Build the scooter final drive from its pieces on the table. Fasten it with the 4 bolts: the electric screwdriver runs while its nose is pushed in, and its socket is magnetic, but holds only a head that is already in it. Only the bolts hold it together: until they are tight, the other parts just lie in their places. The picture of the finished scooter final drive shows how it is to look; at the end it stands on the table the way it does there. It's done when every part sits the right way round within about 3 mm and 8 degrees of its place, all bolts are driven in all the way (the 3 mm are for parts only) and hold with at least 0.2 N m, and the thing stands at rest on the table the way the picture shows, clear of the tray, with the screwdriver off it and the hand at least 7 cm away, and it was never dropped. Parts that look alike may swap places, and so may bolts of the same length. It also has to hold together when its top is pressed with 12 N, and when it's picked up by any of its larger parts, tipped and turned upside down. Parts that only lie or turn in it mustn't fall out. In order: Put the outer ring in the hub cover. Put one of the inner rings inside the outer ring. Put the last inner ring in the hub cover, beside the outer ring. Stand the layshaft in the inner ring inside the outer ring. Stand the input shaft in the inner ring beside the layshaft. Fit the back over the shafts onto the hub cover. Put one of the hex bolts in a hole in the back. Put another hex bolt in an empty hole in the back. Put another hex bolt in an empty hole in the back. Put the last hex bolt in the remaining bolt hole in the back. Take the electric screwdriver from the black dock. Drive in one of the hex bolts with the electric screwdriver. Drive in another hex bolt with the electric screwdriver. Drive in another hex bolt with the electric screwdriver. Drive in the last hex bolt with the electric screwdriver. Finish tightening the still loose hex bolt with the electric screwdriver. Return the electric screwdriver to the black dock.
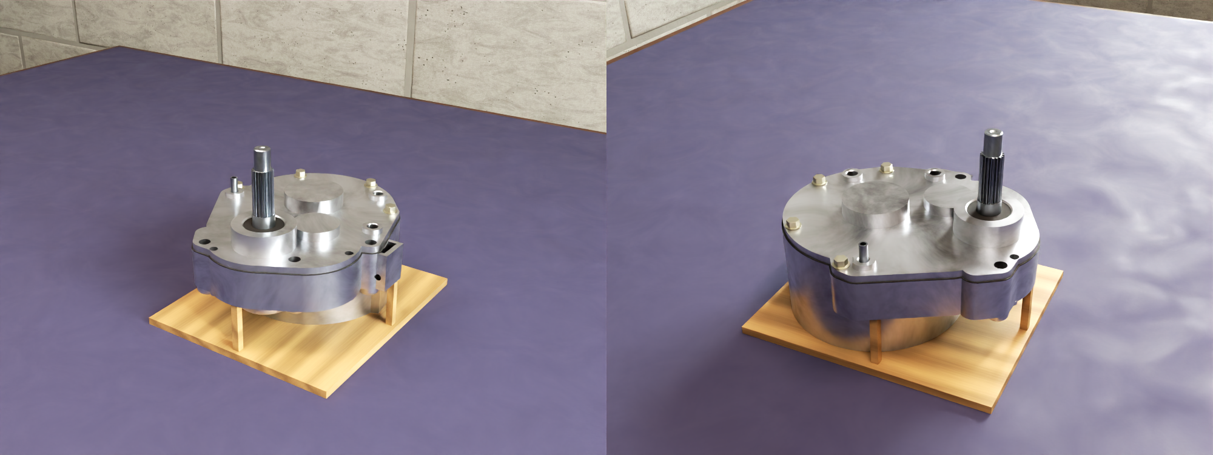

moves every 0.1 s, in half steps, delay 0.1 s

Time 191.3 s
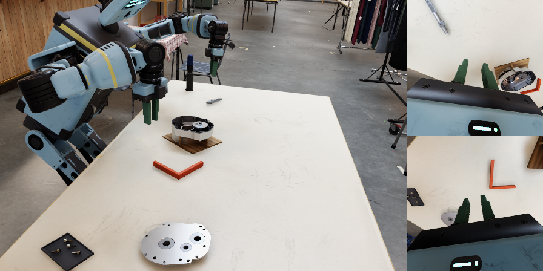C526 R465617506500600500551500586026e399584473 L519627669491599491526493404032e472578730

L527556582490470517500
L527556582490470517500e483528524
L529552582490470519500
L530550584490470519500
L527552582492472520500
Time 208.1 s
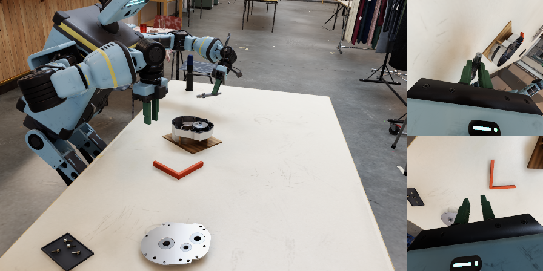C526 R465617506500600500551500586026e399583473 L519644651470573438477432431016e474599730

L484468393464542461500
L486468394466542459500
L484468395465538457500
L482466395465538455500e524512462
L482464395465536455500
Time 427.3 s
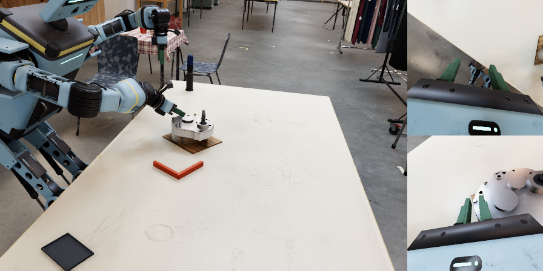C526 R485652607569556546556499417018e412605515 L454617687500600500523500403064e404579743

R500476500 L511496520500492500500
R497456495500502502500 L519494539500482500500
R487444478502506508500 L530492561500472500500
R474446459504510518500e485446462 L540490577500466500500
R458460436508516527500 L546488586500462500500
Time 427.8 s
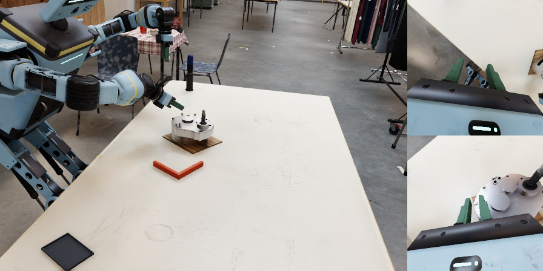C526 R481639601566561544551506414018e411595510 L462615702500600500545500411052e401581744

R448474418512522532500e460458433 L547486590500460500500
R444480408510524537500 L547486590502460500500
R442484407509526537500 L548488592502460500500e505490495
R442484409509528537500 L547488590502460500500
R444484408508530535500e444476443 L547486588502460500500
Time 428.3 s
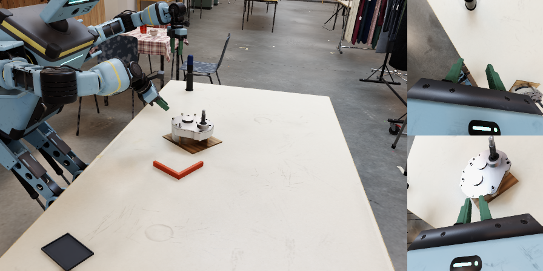C526 R468635579555575536527525407018e398587493 L473612724499600500572500431052e403580744

R444482406506532536500 L547488588502458500500
R442480409506532534500 L546488586501460498500
R442482411503532532500 L546490584502462500500
R442484409503532532500e440482461 L544492576502464500500
R440484407501534533500 L536514559502470500500
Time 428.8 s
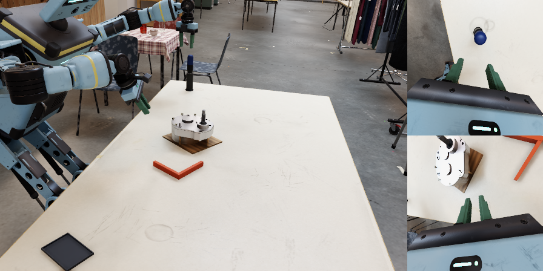C526 R450628551538589525486533407018e382582479 L486609748499600499594500465052e412574736

R440484407501536531500 L528534543501480498500
R438486410498536529500 L516542525502490500500
R440478409497536530500 L506530509502496500500
R440480409494538528500 L502516500
R440482407494538526500
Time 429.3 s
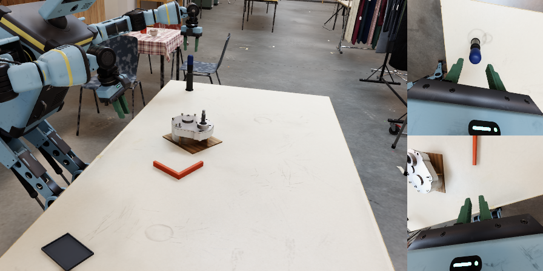C526 R434624527520597513448522418018e365580471 L489617753499600500596501471052e416576733

R439482405494540526500
R441480405492540527500 L500500500
R444482410491538523500
R451484419490534521500
R461488439491524516500
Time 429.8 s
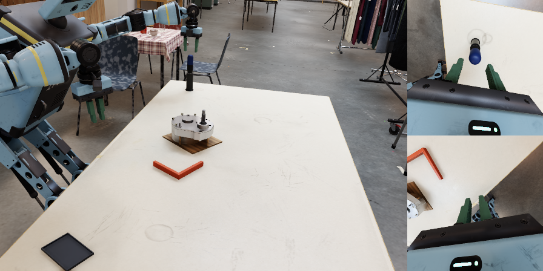C526 R419619504503600502421504439018e352581467 L489617753499600500596501471052e416576733

R476492460492516510500
R489496480495510505500
hold
hold
hold
hold
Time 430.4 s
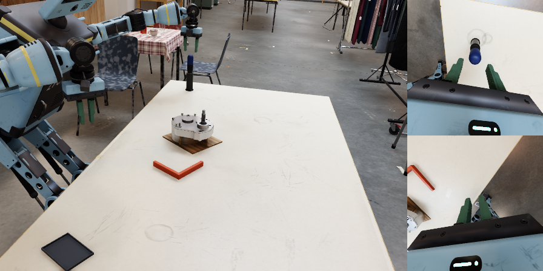C526 R417618500500600500417499444018e350581467 L489617753499600500596501471052e416576733

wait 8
L500504500
L500518500
L502530500
L502536500
L500538500
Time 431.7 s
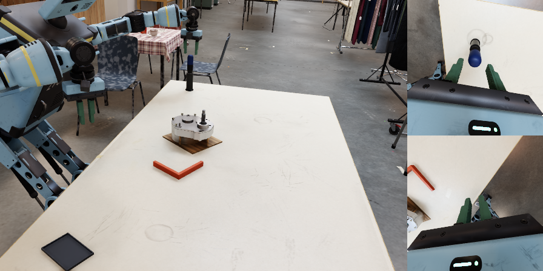C526 R417618500500600500417499444018e350581467 L489622753499600500596501471052e416578734

L500540500
L500540500
L500540500
L500540502
L502540501
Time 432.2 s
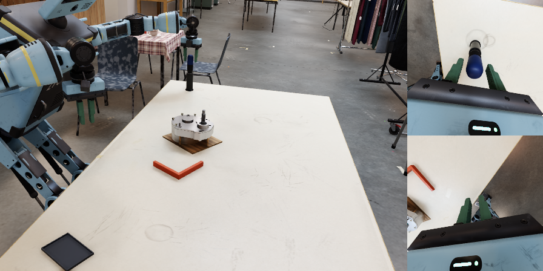C526 R417618500500600500417499444018e350581467 L489633753499600500596501471052e415583736

L500538502
L500528500
L498518500
hold
hold
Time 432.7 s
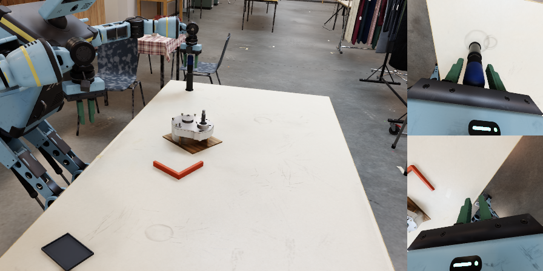C526 R417618500500600500417499444018e350581467 L489640753499600500596501471052e414585736

L500500500
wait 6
L500500500500500500460
L500500500500500500460
L500500500500500500460
L500500500500500500463
hold
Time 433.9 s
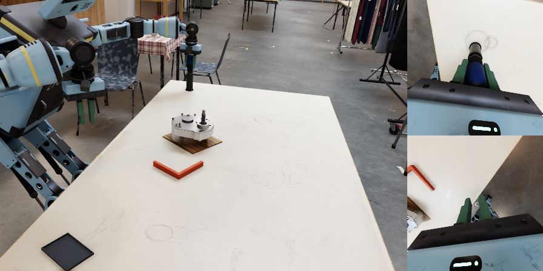C526 R417618500500600500417499444018e350581467 L489640753499600500596501471034e414585736

hold
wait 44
L502488500
L502468500
L501444498
L499426496
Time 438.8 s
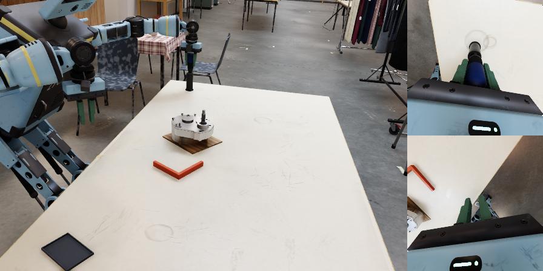C526 R417618500500600500417499444018e350581467 L489632753499600500596501471034e415583736

L498420499
L498420500
L498422499500502500500
L499424494500504500500
L500434473500516500500
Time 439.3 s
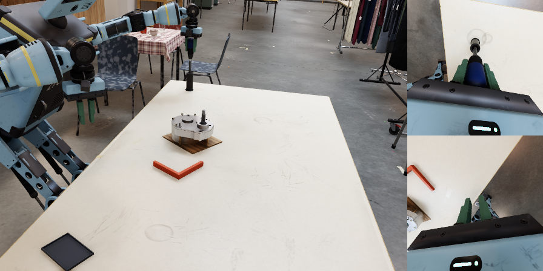C526 R417618500500600500417499444018e350581467 L489611752500600500595500469034e417575732

L503452440500536500500e495476497
L505472413502552500500
L506486400500560500500
L507494396498564500500
L506496394498566500500
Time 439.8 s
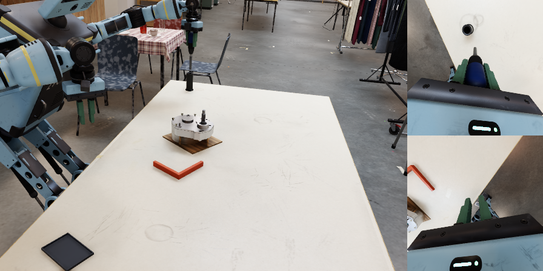C526 R417618500500600500417499444018e350581467 L490605730500600501571500430034e416572732

L506496392500568500500
L507496396500566500500e519490477
L510496393500566500500
L512496391500566500500
L509498389498566500500
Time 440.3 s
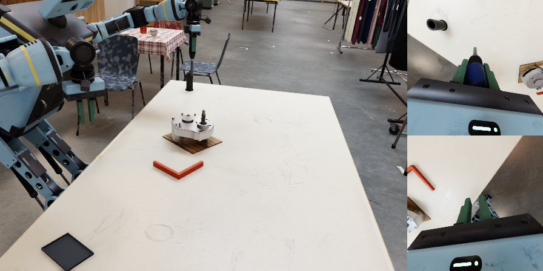C526 R417618500500600500417499444018e350581467 L493605701500600501516501401034e422570725

L508500391498566500500
L506500392500566500500e530488452
L506498394500566500500
L506496392500566498500
L505498390500564500500
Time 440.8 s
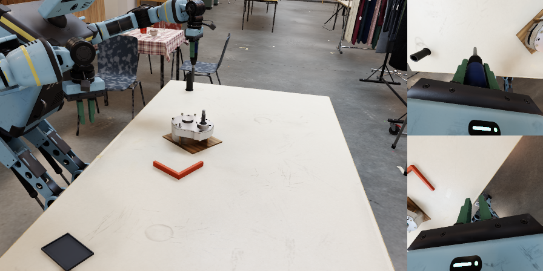C526 R417618500500600500417499444018e350581467 L495605668500600501448501414034e431568711

L505496390500566500500
L504496392500566500500
L504498394500566498500
L509498395500566500500
L509498395500566500500
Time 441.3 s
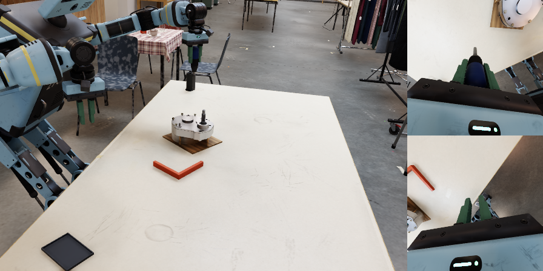C526 R417618500500600500417499444018e350581467 L497605639500600501408500461034e439567690

L506498394500566500500
L506496394500566498500
L508496393500566498500
L509506404500558500500
L504526421500546500500
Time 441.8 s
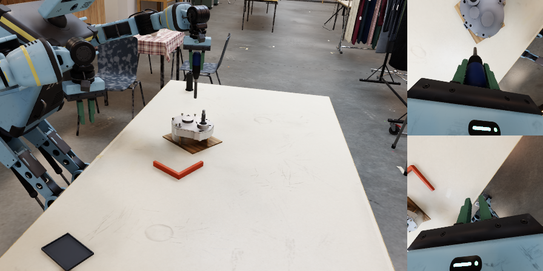C526 R417618500500600500417499444018e350581467 L499605613500600500401500514034e440568660

L501540451500530498500
L501542479500514498500
L501530498500506500500
L500514500
hold
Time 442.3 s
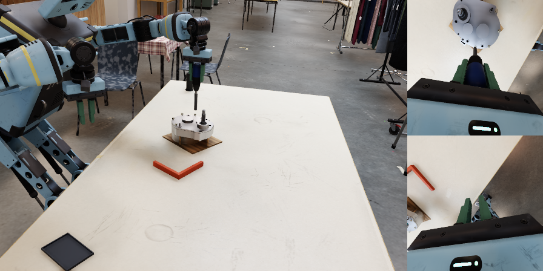C526 R417618500500600500417499444018e350581467 L499614607501600500404500529034e440573654

hold
hold
hold
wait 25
L499504502
L499516502
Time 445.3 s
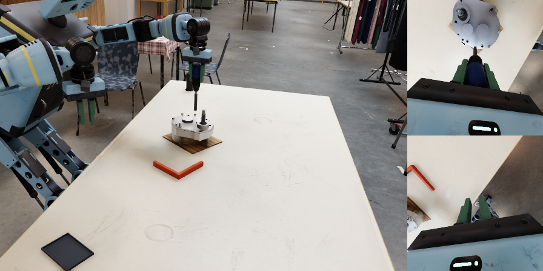C526 R417618500500600500417499444018e350581467 L499614606501600500404501529034e440573655

L499522502
L500520500
L500512500
L500508500
L500510502
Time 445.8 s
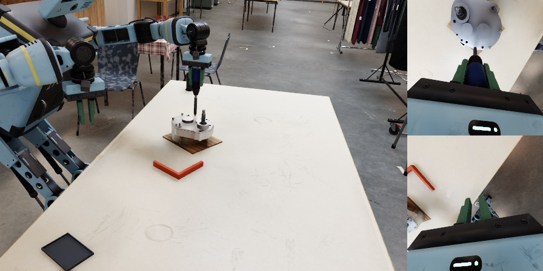C526 R417618500500600500417500444018e350581467 L499618607501600500404501529034e441575657

L500510502
L500510502
L500510500
hold
L500508500
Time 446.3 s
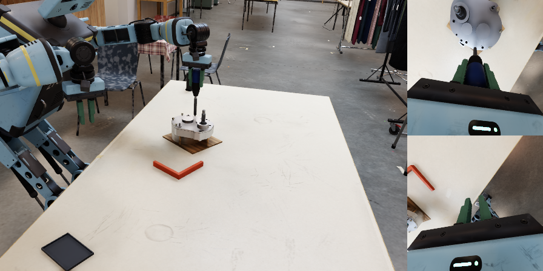C526 R417618500500600500417500444018e350581467 L499620607501600500404501529034e441576657

hold
L500508500
hold
L500508500
hold
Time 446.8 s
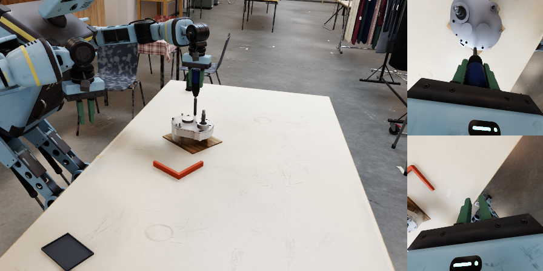C526 R417618500500600500417500444018e350581467 L499620607501600500404501529034e441576657

L502508500
hold
L500508500
hold
L500510502
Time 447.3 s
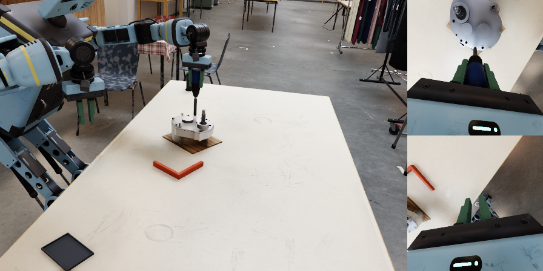C526 R417618500500600500417500444018e350581467 L499620607501600500404501529034e441576657

hold
hold
L502508500
hold
hold
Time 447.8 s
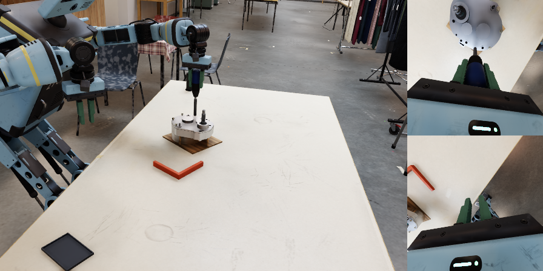C526 R417618500500600500417500444018e350581467 L499621607501600500404501529034e441576657

hold
hold
hold
hold
hold
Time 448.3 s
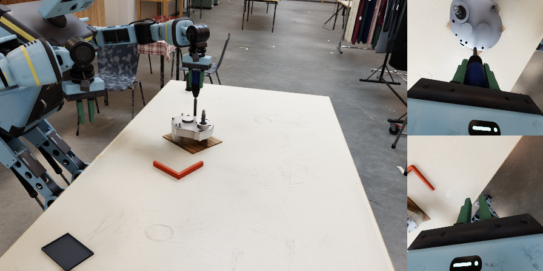C526 R417618500500600500417500444018e350581467 L499621607501600500404501529034e441576657

hold
hold
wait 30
L500502500
L500484500
L500464498
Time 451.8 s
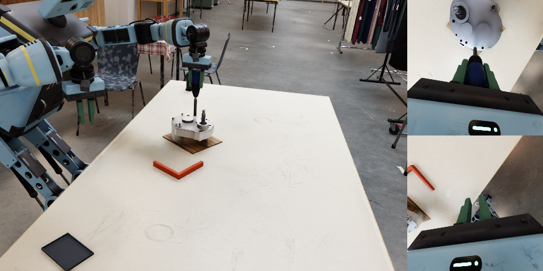C526 R417618500499600500417499444018e350581467 L499619607500600500404500529034e441576657

L491440488
L479432472
L463450447
L452470427
L443484413498500500500
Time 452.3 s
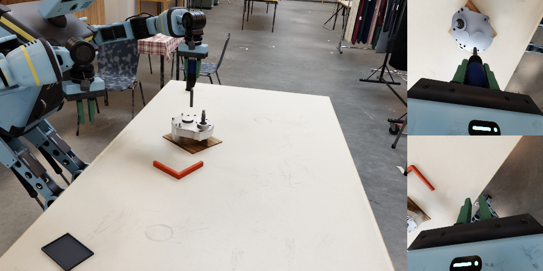C526 R417618500500600500417499444018e350581467 L492607596501600501404501529034e437569648

L441494413
L448514428
L464530449
L482540473
L495536489
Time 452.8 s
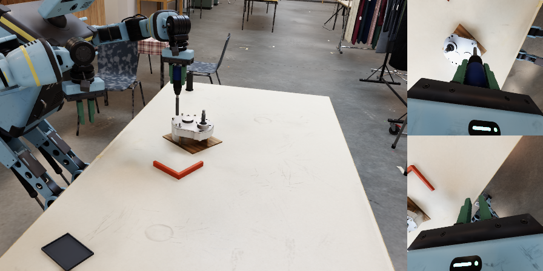C526 R417618500500600500417499444018e350581467 L481612579501600500404501529034e435571641

L500522498
hold
hold
hold
hold
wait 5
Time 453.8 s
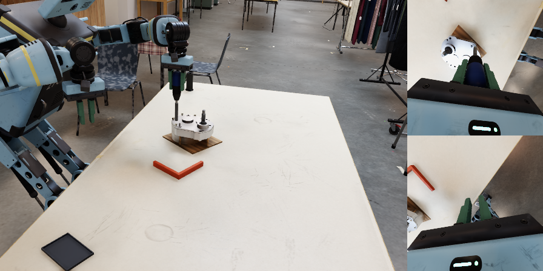C526 R417618500500600500417499444018e350581467 L481615579500600499404501529034e436573641

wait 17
L500500500
L498506500
L498510500
L498510500
L500510500
L500512500
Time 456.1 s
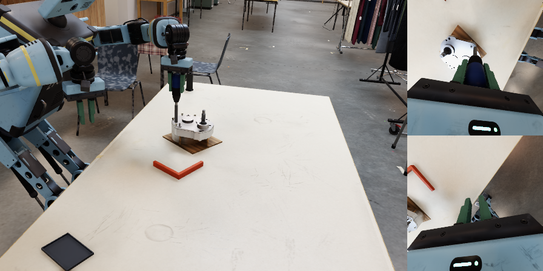C526 R417618500500600500417499444018e350581467 L480618579501600499404501529034e436574642

L500512500
L500512500
L500514500
L500510500
hold
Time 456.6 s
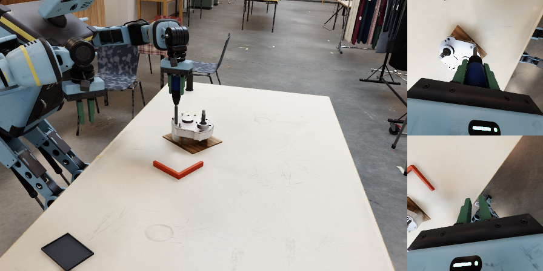C526 R417618500500600500417499444018e350581467 L480620579501600499404501529034e437575643

L500506500
L500508500
L500510500
hold
hold
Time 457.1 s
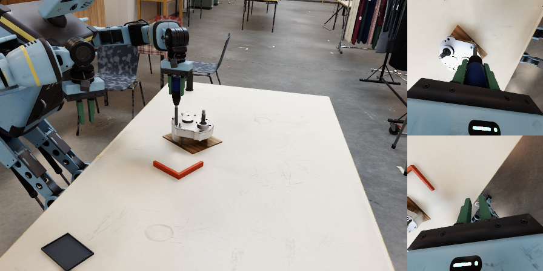C526 R417618500500600500417499444018e350581467 L480620579501600499404501529034e437575643

L500510500
hold
hold
L500510500
hold
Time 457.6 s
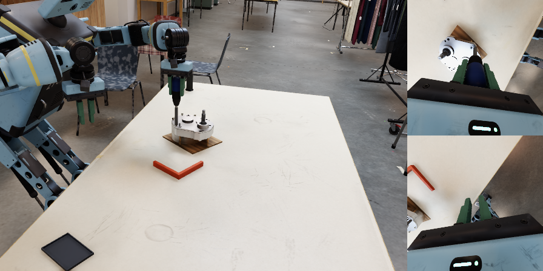C526 R417618500500600500417500444018e350581467 L480620579501600499404501529034e437576643

L500510500
hold
L500510500
hold
L500510500
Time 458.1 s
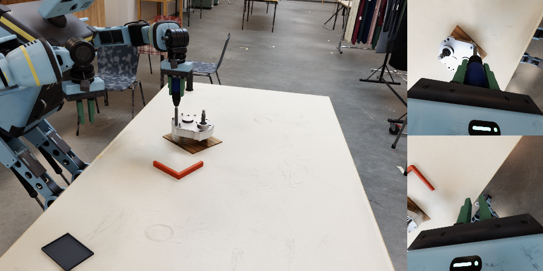C526 R417618500500600500417500444018e350581467 L480621579501600499404501529034e437576643

L500512500
hold
hold
hold
L500510500
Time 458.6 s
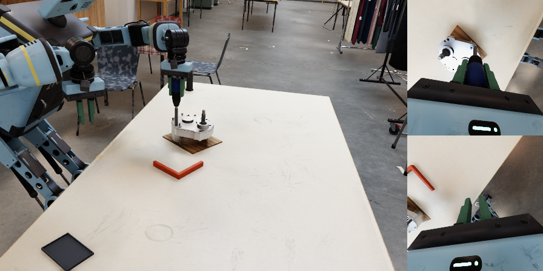C526 R417618500500600500417500444018e350581467 L480621579501600499404501529034e437576643

hold
L500512500
hold
hold
hold
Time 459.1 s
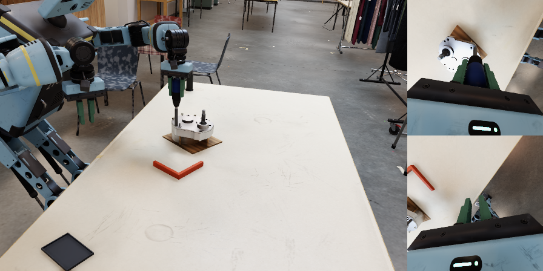C526 R417618500500600500417500444018e350581467 L480622579501600499404501529034e437576643

hold
L500512500
hold
hold
hold
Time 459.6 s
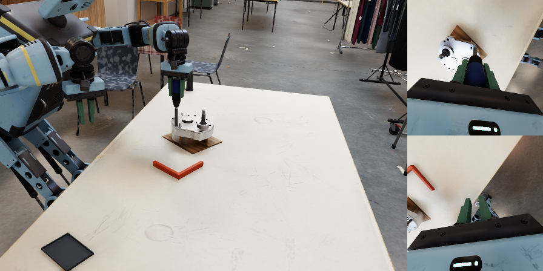C526 R417618500500600500417500444018e350581467 L480622579501600499404501528034e437576643

L500512500
hold
hold
hold
hold
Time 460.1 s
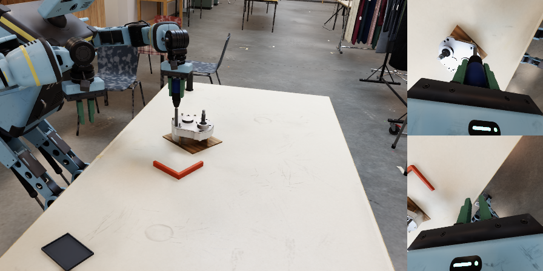C526 R417618500500600500417500444018e350581467 L480622579501600499404501529034e437576643

hold
hold
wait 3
Le504522501
hold
hold
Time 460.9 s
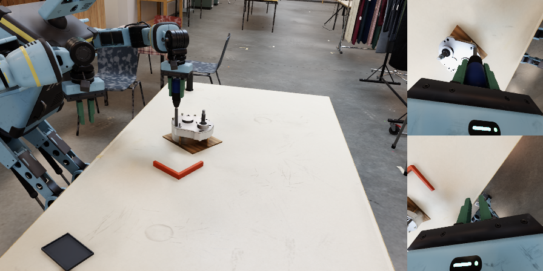C526 R416618500499600500417499444018e350583467 L480622579501600499404501529034e438578643

hold
hold
hold
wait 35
L500502500
L500486500
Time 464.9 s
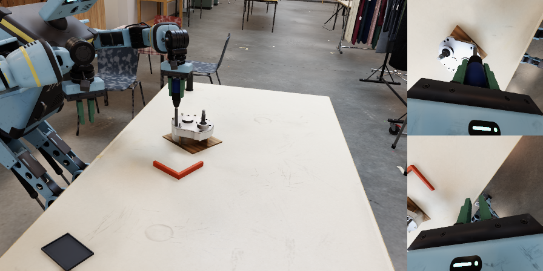C526 R417618500500600500417499444018e350582467 L480621579501600499404501529034e437578643

L499466502
L498444509
L492436527
L485450551
L484476563
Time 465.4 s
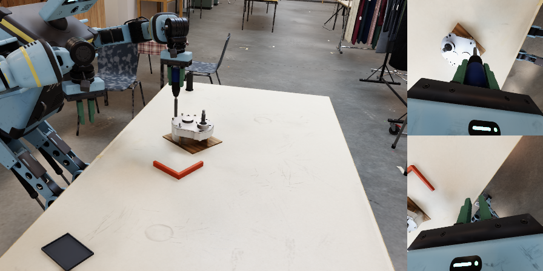C526 R417618500500600500417500444018e350582467 L479610585501600500404501529034e438572649

L486508557
L488528538
L494534518
L499524504
L500510500
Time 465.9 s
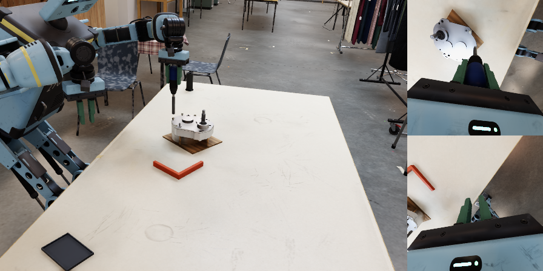C526 R417618500500600500417499444018e350582467 L476615593500600499404501529034e442575661

L500500500
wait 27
L498502500
L499508502
L499512502
L500512500
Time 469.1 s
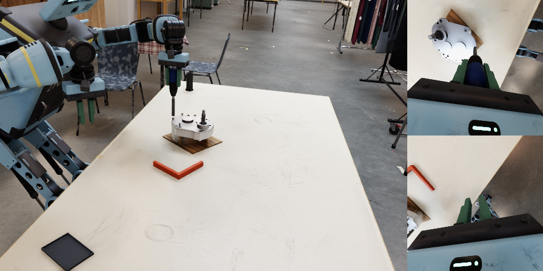C526 R417618500500600500417499444018e350582467 L476617594501600499404501529034e442576662

L500510500
L500510500
L498510500
L500512500
L500514500
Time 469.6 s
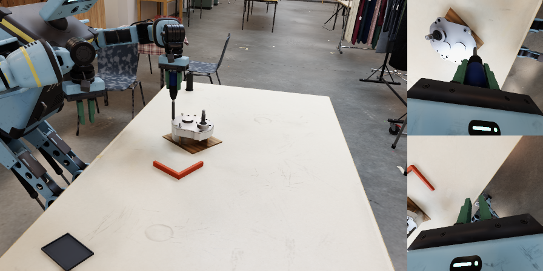C526 R417618500500600500417500444018e350582467 L476620594501600499404501529034e442578662

hold
hold
hold
L500510500
hold
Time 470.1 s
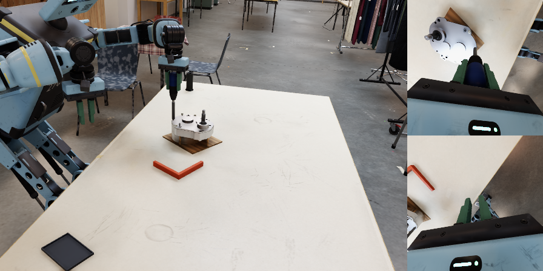C526 R417618500500600500417499444018e350582467 L476620594501600499404501529034e442578662

L500512500
hold
hold
hold
L500512500
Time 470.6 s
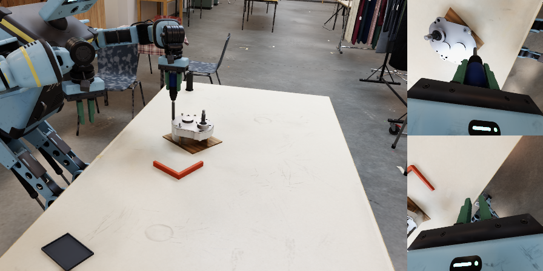C526 R417618500500600500417499444018e350582467 L476621594501600499404501529034e442578663

hold
hold
hold
L500512500
hold
